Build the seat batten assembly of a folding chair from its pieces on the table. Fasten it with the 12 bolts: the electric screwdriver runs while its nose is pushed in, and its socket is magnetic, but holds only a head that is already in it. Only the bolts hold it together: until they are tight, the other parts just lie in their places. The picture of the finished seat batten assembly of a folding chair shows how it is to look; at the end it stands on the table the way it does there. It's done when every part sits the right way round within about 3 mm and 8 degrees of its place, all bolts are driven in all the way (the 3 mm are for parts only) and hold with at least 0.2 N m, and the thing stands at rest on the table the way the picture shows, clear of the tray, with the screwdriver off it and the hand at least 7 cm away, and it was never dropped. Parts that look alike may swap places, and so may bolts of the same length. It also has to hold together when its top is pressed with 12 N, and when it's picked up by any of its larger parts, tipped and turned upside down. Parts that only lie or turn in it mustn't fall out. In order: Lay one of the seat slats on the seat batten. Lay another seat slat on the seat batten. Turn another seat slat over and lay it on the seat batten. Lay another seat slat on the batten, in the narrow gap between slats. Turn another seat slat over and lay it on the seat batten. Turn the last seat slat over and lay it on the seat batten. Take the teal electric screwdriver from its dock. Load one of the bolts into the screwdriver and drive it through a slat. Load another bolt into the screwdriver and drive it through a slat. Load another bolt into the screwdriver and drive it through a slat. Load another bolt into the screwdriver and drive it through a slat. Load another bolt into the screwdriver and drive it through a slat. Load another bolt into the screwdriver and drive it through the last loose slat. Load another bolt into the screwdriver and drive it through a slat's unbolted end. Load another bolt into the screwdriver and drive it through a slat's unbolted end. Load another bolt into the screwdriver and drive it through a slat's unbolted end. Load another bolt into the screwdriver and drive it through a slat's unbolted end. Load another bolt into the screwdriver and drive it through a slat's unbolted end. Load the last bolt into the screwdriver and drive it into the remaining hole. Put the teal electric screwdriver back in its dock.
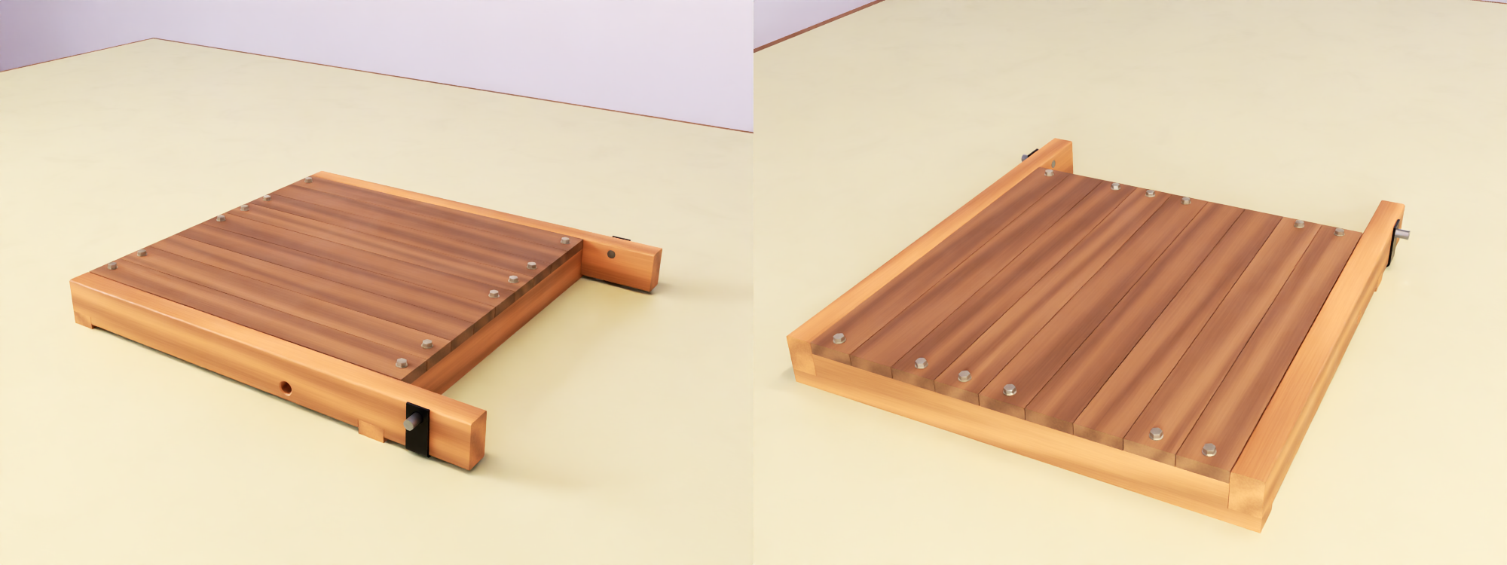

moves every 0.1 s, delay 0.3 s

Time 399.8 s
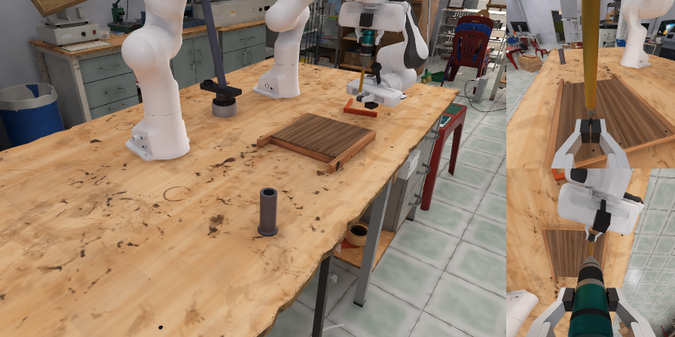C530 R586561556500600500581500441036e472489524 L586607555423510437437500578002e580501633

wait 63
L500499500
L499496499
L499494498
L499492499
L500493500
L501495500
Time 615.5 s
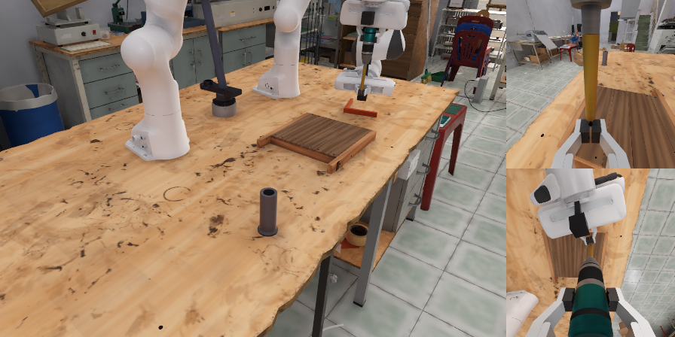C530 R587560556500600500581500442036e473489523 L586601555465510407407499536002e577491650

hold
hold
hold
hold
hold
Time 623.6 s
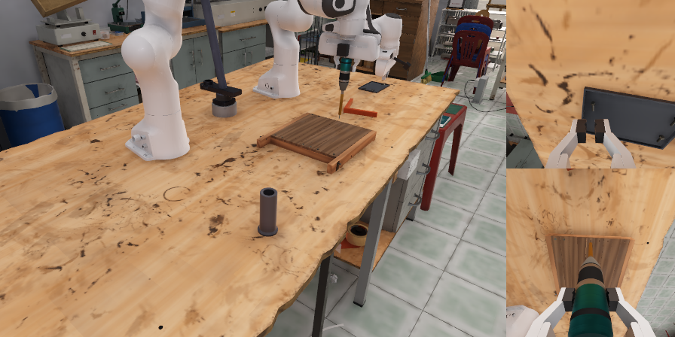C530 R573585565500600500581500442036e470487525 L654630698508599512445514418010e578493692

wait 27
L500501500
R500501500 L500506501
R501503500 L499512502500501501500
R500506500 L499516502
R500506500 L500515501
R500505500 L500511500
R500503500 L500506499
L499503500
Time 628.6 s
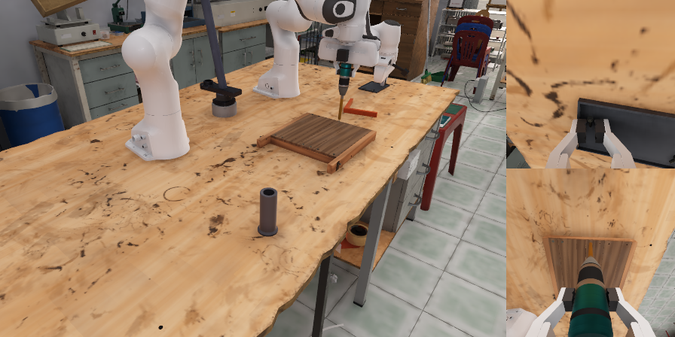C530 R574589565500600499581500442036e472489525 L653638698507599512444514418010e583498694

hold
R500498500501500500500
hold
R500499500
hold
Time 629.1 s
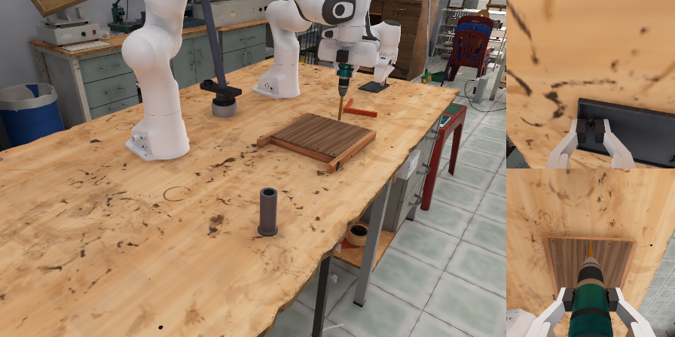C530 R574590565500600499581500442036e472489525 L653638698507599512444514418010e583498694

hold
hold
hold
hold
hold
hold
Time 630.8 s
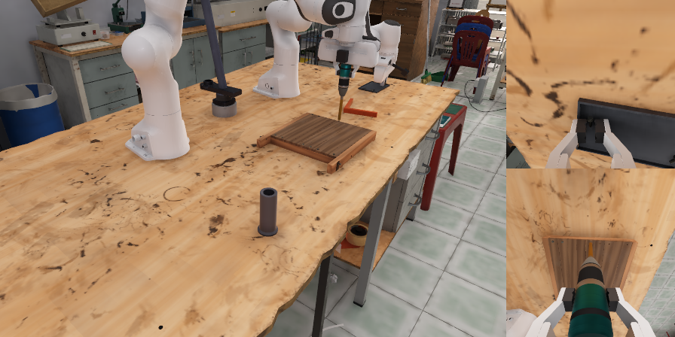C530 R574590565500600500581500442036e472489525 L653638698507599512444514418010e583498694

hold
hold
hold
hold
hold
hold
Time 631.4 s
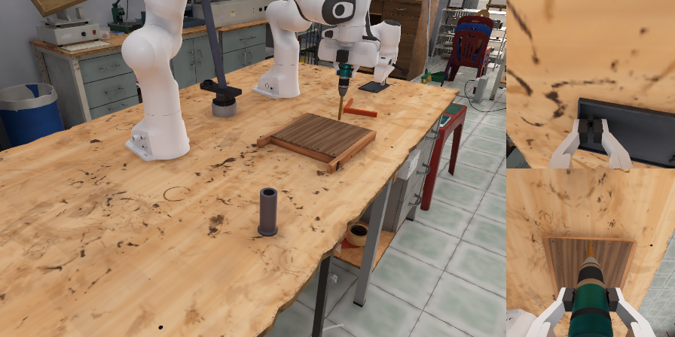C530 R574590565500600500581500442036e472489525 L653638698507599512444514418006e583498694

hold
R500500500
R500502500 L500501499
R499504500 L499501498499501501500
R499504500 L498501497497501502500
R499505500 L497501498495500503500
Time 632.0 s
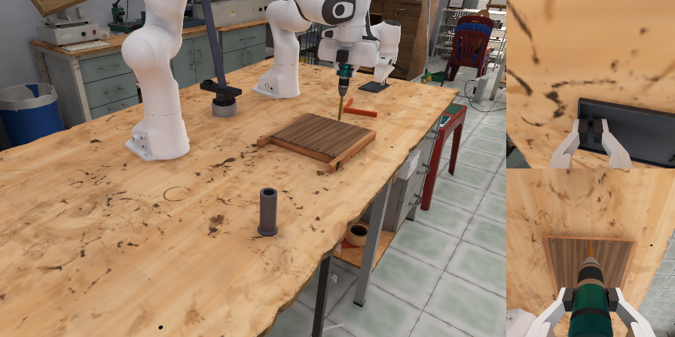C530 R574590565500600500581500442036e472489525 L653638698507599512444514418006e583498694

R500506500 L497501498494499504500
R500506500 L498501499494500505500
L499501499494500504500
hold
R500505500 L499501500499500501514
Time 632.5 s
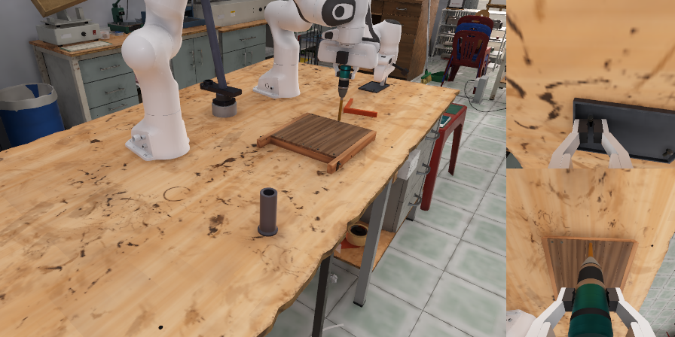C530 R574591565500600500581500442036e473489525 L653637697503600506444507418006e581498697

L500501500500500500505
R500505500
R499505499
L500500500500500500497
hold
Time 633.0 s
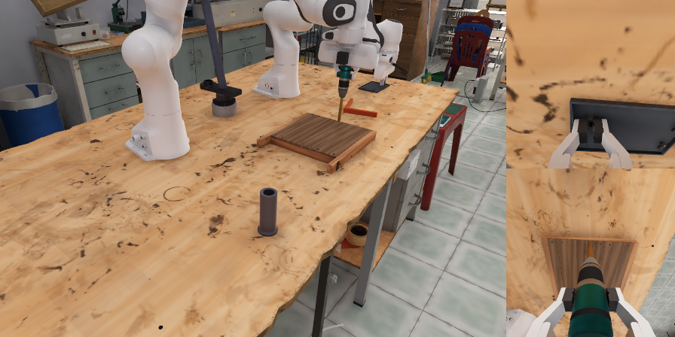C530 R574591565499600500581500442036e473490525 L652638697499600500443500418013e580499700

hold
R500505500 L501500500500500500497
hold
R499506500 L500500500
Le498501504
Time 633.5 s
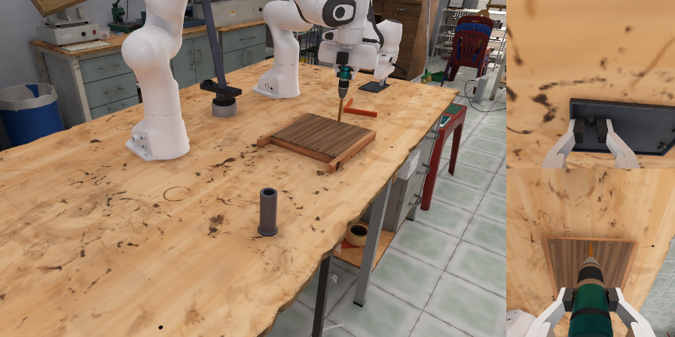C530 R574591565500600500581500442036e473490525 L652638697500600500443500418015e580499700

L499500501
L497501503
R500505500 L496500503e496500506
L496500504500500500503
L497501502
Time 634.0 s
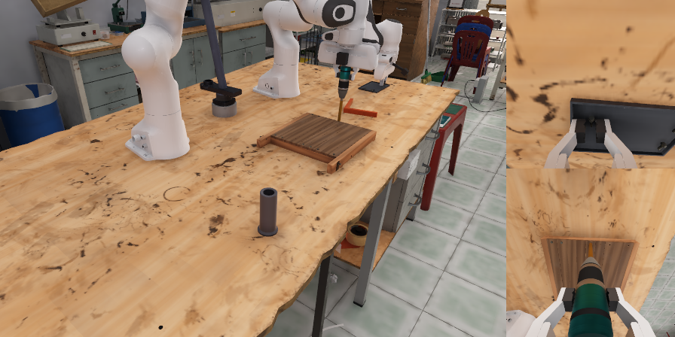C530 R574592565500600500581500442036e473490525 L652638697500600500443500417012e580499702

R499505500 L499502500
hold
R500504500 L500501500500500500497
hold
hold
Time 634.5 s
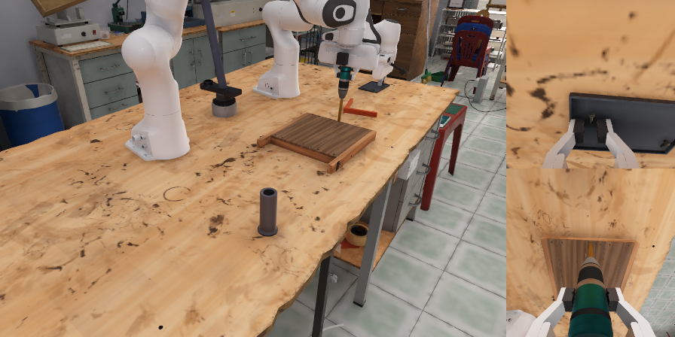C530 R574592565499600500581500442036e473490525 L651638698500600500443500418015e579499703

R500505500
hold
hold
hold
L500500500500500500503
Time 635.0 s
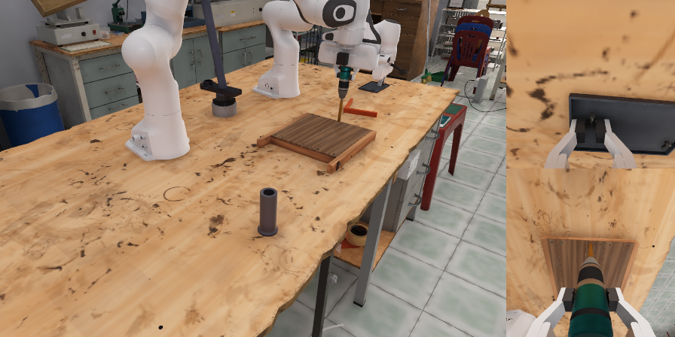C530 R574592565499600500581501442036e474490525 L651638698500600500443500418012e579499703

R499505501
R499505500
L500500500500500500497
hold
hold
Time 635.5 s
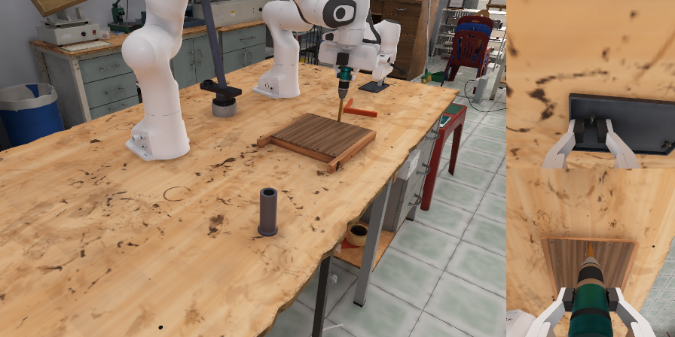C530 R574592565499600500581501442036e474490525 L651638698500600500443500418015e579499703

hold
R499505500
hold
hold
L500500500500500500503
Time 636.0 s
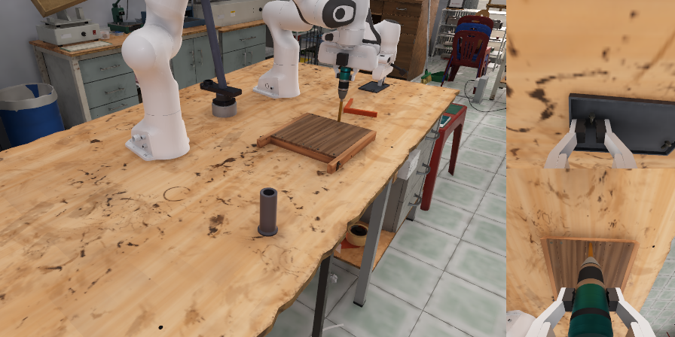C530 R574592565499600500581500442036e474490525 L651638698500600500443500418012e579499703

hold
hold
L500500500500500500497
hold
hold
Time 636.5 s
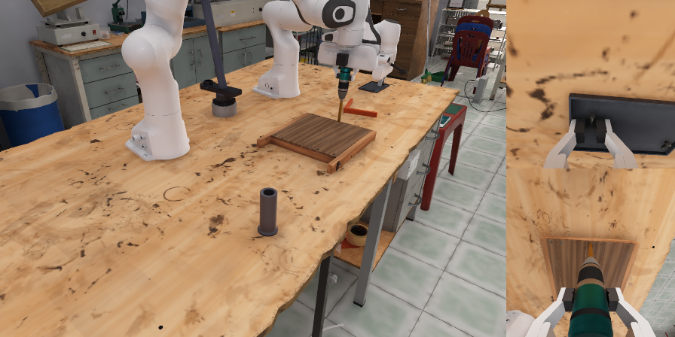C530 R574592565500600500582500442036e474490525 L651638698500600500443500418015e579499703

hold
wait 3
L500500500500500500503
hold
hold
L500500500500500500497
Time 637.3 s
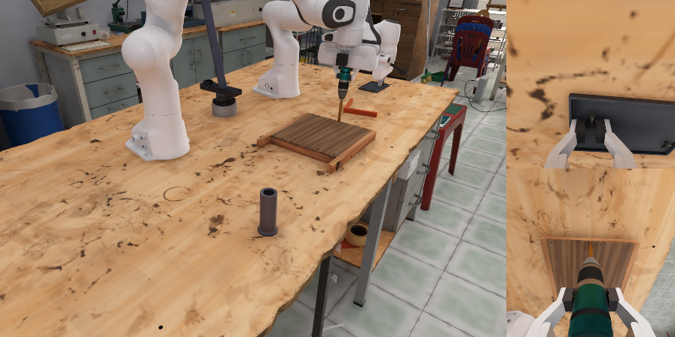C530 R574592565500600500581500442036e474490525 L651638698500600500443500418012e579499703

hold
hold
hold
hold
hold
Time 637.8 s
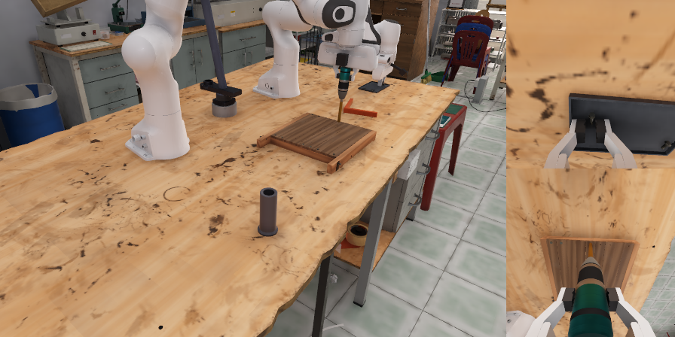C530 R574592565500600500581500442036e474490525 L651638698500600500443500418012e579499703

hold
L500500500500500500503
hold
hold
L500500500500500500497
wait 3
L500500500500500500497
hold
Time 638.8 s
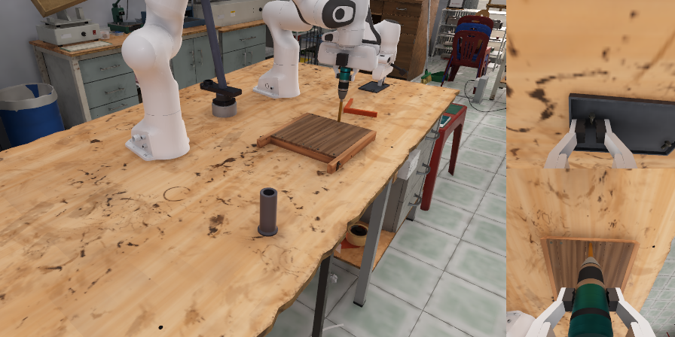C530 R574592565500600500581500442036e474490525 L651638698500600500443500418012e579499703

L500500500500500500497
hold
L500500500500500500497
hold
hold
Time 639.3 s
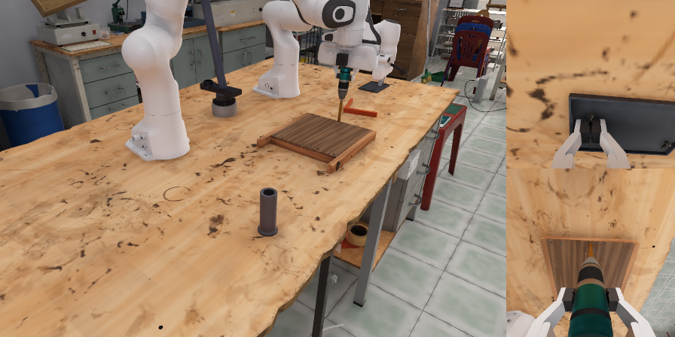C530 R574592565500600500581500442036e474490525 L651638698500600500443500418002e579499703

L500500500500500500504
hold
hold
hold
hold
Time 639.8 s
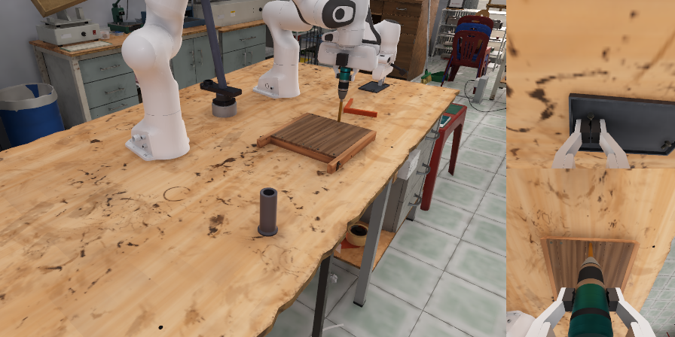C530 R574592565500600500581500442036e474490525 L651638698500600500443500418002e579499703

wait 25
L500495500
L500487500e490493503
L501474497500497500500e482487502
L502464492500491500500
R499505500 L505466480500480500500
L506480467500467501500
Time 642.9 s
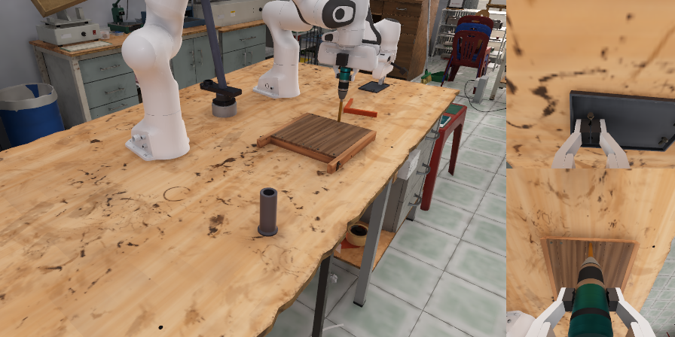C530 R574592565500600500581500442036e474490525 L651636698500600500443500418002e577498703

L506494456500459501500
L507497452500457500500
L505498450500457500500
R500504500 L503498449500458500500
L501499447500458500500
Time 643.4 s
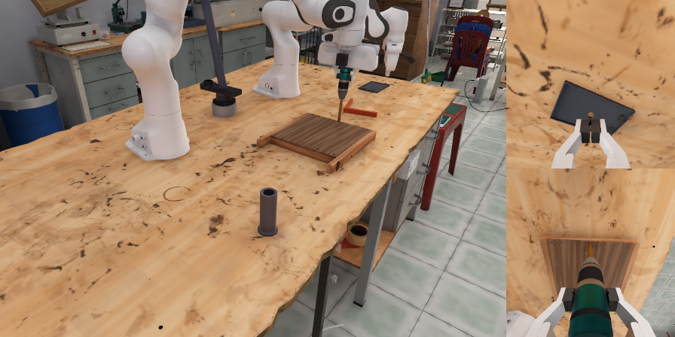C530 R574592565500600500581500442036e474490525 L653624685499600500485500401002e573490694

L499500446500458499500
L497499445500458499500
L494498445500459500500
L491498446501459500500
L488499446501460500500
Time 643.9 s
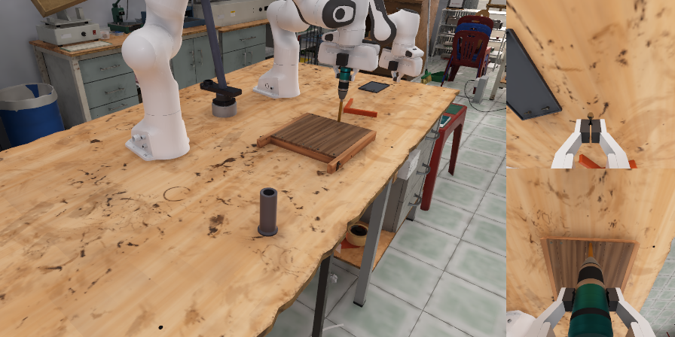C530 R574592565500600500581500442036e474490525 L654623659499600500560501420002e577489680

L486499448502460500500
L484498449503460501500
L482499450504461501500
L479500450505462501500
L477500452505462502500
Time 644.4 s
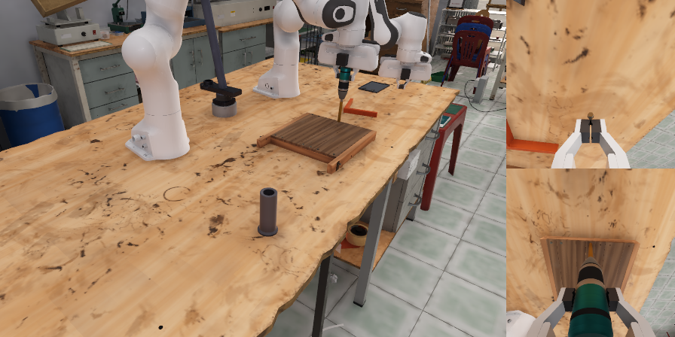C530 R574592565500600500581500442036e474490525 L650622631499600502599501483002e577489665

L475498452506461504500
L473498456506461507500
L472499458507462509500
L472498461506464511500
L471498461506466513500
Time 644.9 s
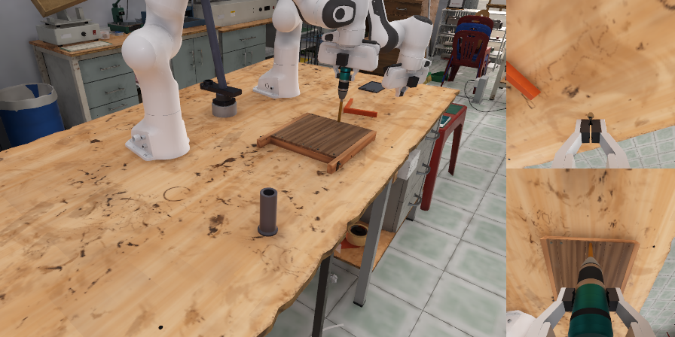C530 R574592565500600500581500442036e474490525 L639622605492599508585503553002e575489651

L472498463505467515500
L472498465505468516500
L471498466504469517500
L468498466503471518500
L465498466501474519500
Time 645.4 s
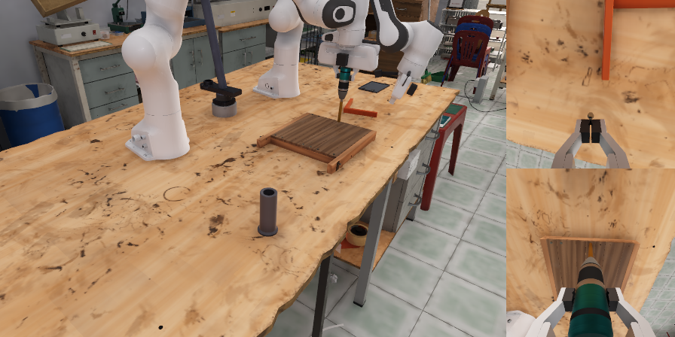C530 R574592565500600500581500442036e474490525 L624621584467594506533505594002e576493643

L463498467499478521500
L462498467497482522500
L460497467495485523500e515512501
L461498470494488522500
L467503475493489520500
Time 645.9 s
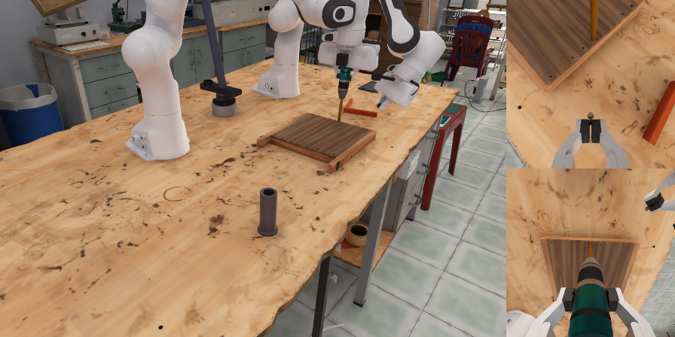C530 R574592565500600500581500442036e474490525 L606620566440579488482502598002e580497639

L477512483495492515500
L490520493497496508500
L498521499
L501516501
L501510500
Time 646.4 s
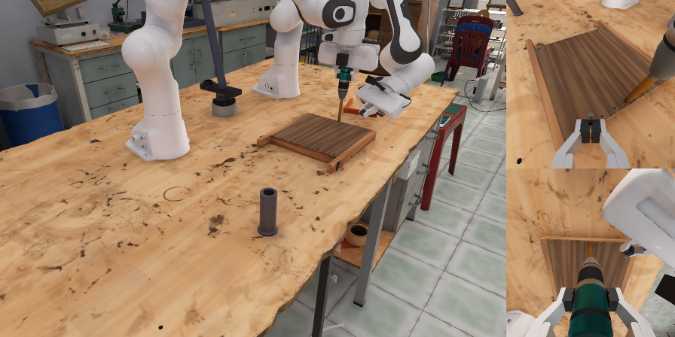C530 R574592565500600500581500442036e474490525 L588621552421552468462499592002e587505637

L501507500
L500505500
L500503500500499499500
L500502500
L500502500500499500500
